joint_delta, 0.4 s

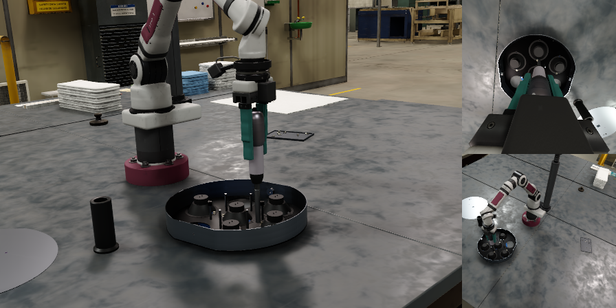R joints 8 35 84 -20 71 -39, 453 -63 164, 0 0 -100, 21 -98 0, 35. Camera 1169 -741 435, -73 63 -27, 66 75 -5

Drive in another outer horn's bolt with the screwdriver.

R496500498499502503465
